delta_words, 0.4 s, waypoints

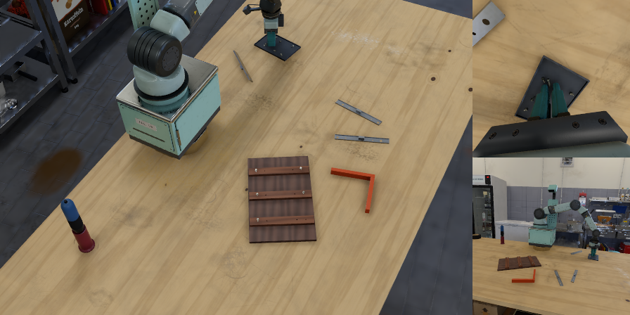R 42 1447 1764, 0 100 0, 5 0 100, 10. Camera 1465, -5 77 64, 100 6 0

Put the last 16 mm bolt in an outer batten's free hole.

R down 2 ccw 1 open 7
